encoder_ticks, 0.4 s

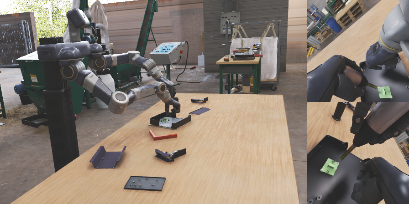R joints 10 57 -69 66 53 -56 -2, 574 58 58, 0 -1 -100, 64 77 -1, 2, tips 18 34 107, 18 60 108, 6 43 74, -10 40 66, -21 39 60. L joints 42 89 -97 99 58 -60 56, 548 132 164, 0 1 -100, -98 18 0, 24, tips 15 -26 125, 25 -65 126, 5 -66 126, -10 -43 56, -22 -42 51. Torso joints 547. Base. Camera 683 -1692 580, -12 96 -23, 99 11 -6
2162,2700,1262,2795,2647,1410,2026,2,18,34,107,18,60,108,6,43,74,-10,40,66,-21,39,60,2526,3065,949,3170,2709,1362,2688,24,15,-26,125,25,-65,126,5,-66,126,-10,-43,56,-22,-42,51,547,0,0,2048

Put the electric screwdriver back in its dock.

2163,2700,1262,2796,2647,1411,2026,2,18,34,107,18,60,108,7,44,75,-10,41,66,-21,40,59,2527,3066,950,3171,2710,1361,2688,10,18,-50,118,22,-50,122,6,-57,123,-10,-43,56,-22,-42,51,548,0,0,2048
